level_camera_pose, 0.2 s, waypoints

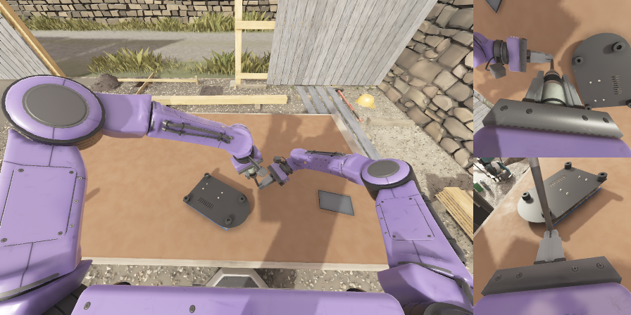R 113 658 374, -77 53 -34, -41 0 91, 2. L 61 516 352, 28 95 11, -87 30 -39, 34. Base. Camera 729, 0 77 64, 100 0 0
R528665344423553466459500591002 L515629338528595511413530461034 B500500500

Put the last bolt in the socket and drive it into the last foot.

R528664344423553466459500591000 L519628339517598508410518461010
